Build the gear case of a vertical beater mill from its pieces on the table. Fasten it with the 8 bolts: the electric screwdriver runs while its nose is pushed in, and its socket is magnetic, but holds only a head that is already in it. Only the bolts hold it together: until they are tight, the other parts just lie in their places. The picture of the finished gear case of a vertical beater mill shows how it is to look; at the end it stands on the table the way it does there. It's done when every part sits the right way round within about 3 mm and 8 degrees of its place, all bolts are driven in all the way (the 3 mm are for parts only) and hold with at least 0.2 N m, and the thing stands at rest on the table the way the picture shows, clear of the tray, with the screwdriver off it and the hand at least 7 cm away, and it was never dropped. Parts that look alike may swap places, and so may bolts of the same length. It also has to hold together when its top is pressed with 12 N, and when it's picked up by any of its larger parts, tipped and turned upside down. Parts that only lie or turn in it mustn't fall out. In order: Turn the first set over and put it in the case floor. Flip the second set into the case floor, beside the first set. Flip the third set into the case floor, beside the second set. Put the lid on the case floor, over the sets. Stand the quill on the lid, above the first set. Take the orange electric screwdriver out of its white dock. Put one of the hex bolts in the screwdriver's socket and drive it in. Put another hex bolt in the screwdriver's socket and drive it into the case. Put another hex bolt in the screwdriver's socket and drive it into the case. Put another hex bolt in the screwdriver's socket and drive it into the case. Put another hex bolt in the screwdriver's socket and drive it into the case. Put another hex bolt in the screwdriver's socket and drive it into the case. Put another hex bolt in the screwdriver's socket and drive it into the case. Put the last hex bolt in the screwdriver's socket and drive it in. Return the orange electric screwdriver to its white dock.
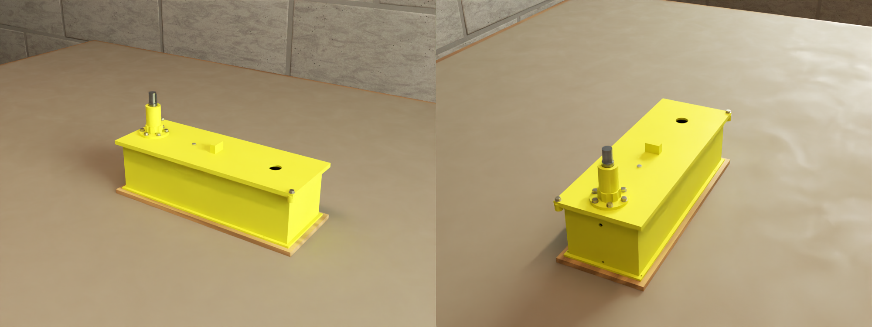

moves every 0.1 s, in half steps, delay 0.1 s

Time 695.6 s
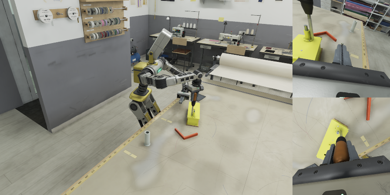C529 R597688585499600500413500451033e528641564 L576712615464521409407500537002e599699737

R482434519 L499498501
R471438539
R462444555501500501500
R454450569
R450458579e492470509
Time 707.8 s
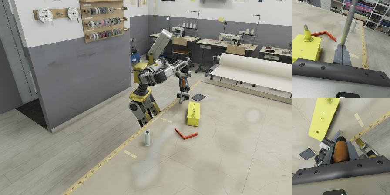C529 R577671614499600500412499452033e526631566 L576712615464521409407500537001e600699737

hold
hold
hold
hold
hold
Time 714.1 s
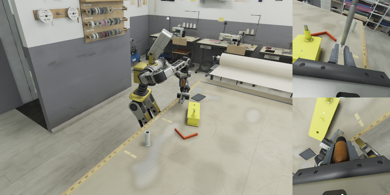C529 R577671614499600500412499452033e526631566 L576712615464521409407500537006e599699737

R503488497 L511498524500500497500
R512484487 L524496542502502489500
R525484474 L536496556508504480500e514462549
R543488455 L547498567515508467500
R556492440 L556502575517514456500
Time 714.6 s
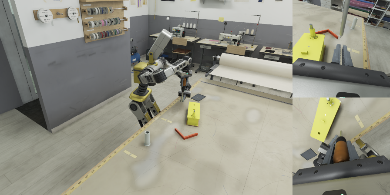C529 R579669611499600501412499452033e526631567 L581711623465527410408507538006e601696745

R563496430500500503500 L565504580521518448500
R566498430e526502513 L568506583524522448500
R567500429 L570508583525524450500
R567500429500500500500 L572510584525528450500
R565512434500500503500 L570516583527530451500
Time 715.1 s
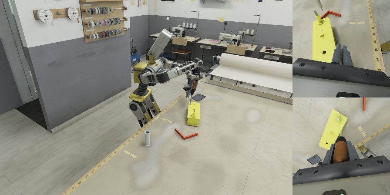C529 R598668592497600501412498452033e535633571 L600713647471561427429537559006e603678759

R559524443502500507500 L569520581527534454503
R546538460502500510500 L567530580530536457500e503466508
R533548476502500513500 L566536579530538460500
R521550489502498513500 L565542580531540461500
R510546498503500511500 L565544583533540465500
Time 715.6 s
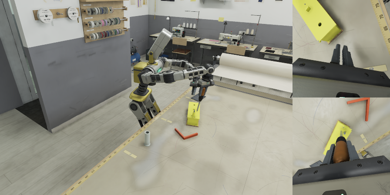C529 R610676581489599503413492452033e546637577 L617719667481585451465541585009e604671762

R503532500502500507500 L565542583534542469500
R500516500 L565542583535544472500
R500506500499500501500 L560542579533542476500
L553542572531538479500
L541540553525530485500
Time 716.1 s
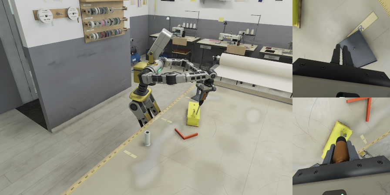C529 R612684580483598504413487452033e549641580 L634731690494599485510515598009e604669761

L528538535517520491500
L513530518510510495500
L504520507
L500510500
hold
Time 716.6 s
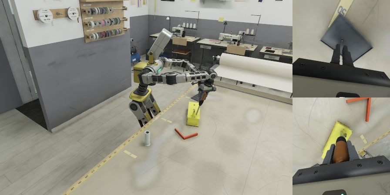C529 R612684580483598504413487452033e550641580 L640740698500600500527500596009e605671760

hold
hold
hold
hold
hold
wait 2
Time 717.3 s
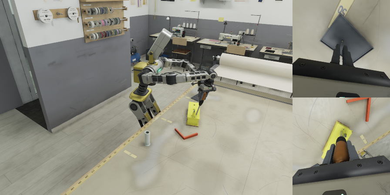C529 R612684580483598504413487452033e550641580 L640740698500600500527500596009e605671759

hold
hold
hold
hold
hold
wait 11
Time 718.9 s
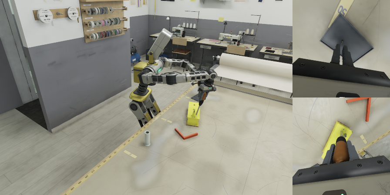C529 R612684580483598504413487452033e550641580 L640740698500600500527500596009e605671760

hold
hold
hold
hold
hold
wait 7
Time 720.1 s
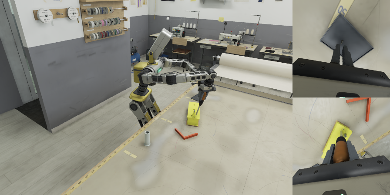C529 R612684580483598504413487452033e550641580 L640740698500600500527500596009e605671760

hold
hold
hold
hold
hold
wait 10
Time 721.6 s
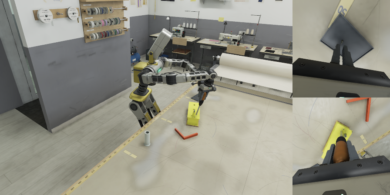C529 R612684580483598504413487452033e550641580 L640740698500600500527500596009e605671760

hold
hold
hold
hold
hold
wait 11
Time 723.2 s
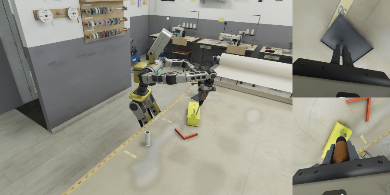C529 R612684580483598504413487452033e550641580 L640740698500600500527500596009e605671760

hold
hold
hold
hold
hold
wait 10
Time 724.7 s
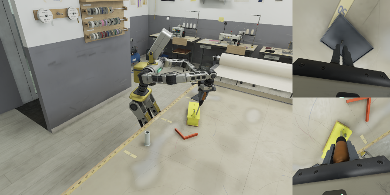C529 R612684580483598504413487452033e550641580 L640740698500600500527500596009e605671760

hold
hold
hold
hold
hold
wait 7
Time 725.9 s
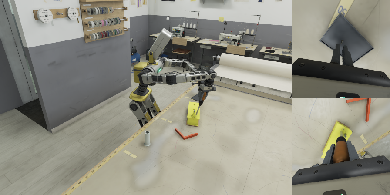C529 R612684580483598504413487452033e550641580 L640740698500600500527500596009e605671760

hold
hold
hold
hold
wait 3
R500500500 L497504500500502500500
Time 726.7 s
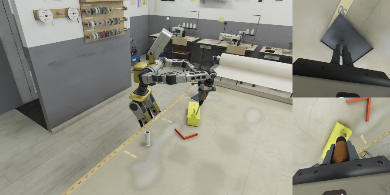C529 R612684580483598504413487452033e550641580 L640740698500600500527500596009e605671760

R499502501 L496510502500504500505
R497506503 L493514502500504500500
R499508504 L493518502500504500497
R500508503501500501500 L493518502
R499506501 L497516500
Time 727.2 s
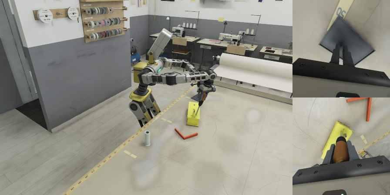C529 R611686581483598504414487452033e549642579 L639744699500600500530500595010e605672760

R500504500 L501510499
L504506498
R501504499 L506504500
R503504500 L507504498
R500504500499500499500
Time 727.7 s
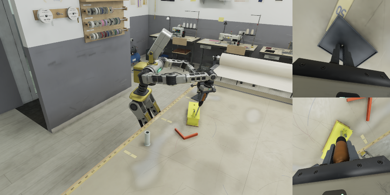C529 R612686581482598505414487452033e550642580 L640746698500600500530500595010e605673759

R497504500497500494500 L504504498500500500490
R490500502498500490500
R483496503497500486500
R480496503495500485500
R479498505497500483500
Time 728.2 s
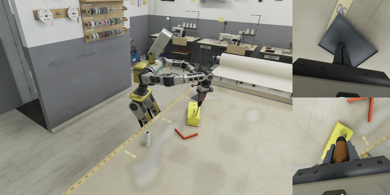C529 R608687582491600502413493452033e542641572 L640746698500600500530500595002e605673758

R482500505497500486500
R486500503498500490500
R493500502
R497500500
hold
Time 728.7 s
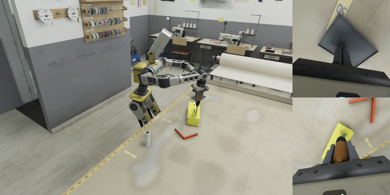C529 R605687582499600501412500452033e535642568 L640746698500600500530500595002e605673758

hold
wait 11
R500502500 L500496500
R500504500 L499488499500498500500
R500508500 L490474488493492502500
R500510500 L481462474487486505500e500484508
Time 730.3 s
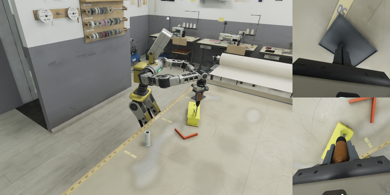C529 R605687582499600501412500452033e535642568 L640744698500600499529501596002e605673759

R500512500 L468454459482476510500
R500514500 L453452445475468515500
R499514501 L446450432469462521500
L441450425468460525500
L441450423468460528500
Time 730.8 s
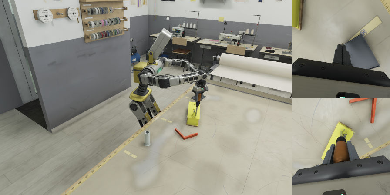C529 R605688583500600500412500452033e535642567 L629731684491597476500524597002e604671762

L440450424470460529500
R500512500 L441450425471462533500
L443450424471464536500e500506497
L441458423471464539500
L438468423473466540500
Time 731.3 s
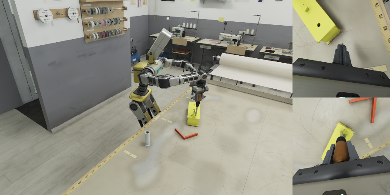C529 R605688583499600501412500452033e535642567 L611717661477579443453543577002e604673761

L437478421474468542500
R500512500 L435484420476470543500
L435488420476474546500
R500512500 L435492420476476549500
L434494418477478550500e497548459
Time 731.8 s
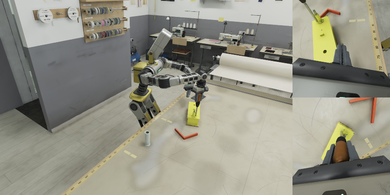C529 R605688583499600501412500452033e535642567 L593712639468551420420530552002e603684754

R500512500e499500501 L432494417479482549500
L440496421480486544500
R500512500 L448502429484488540500
L461508442490492529500
R500512500 L473508456492496517500
